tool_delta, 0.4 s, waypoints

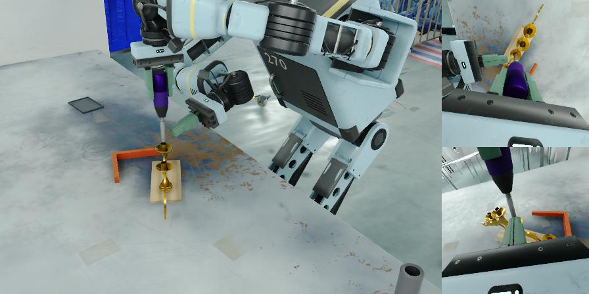R -110 547 1082, -77 34 -55, -58 0 81, 0. L -142 436 1063, 1 100 -2, -92 0 -39, 35. Base. Camera 1442, 0 48 88, 100 -1 0

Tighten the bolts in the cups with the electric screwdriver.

R500500500500500500505 L500500501501500500465 B500500500
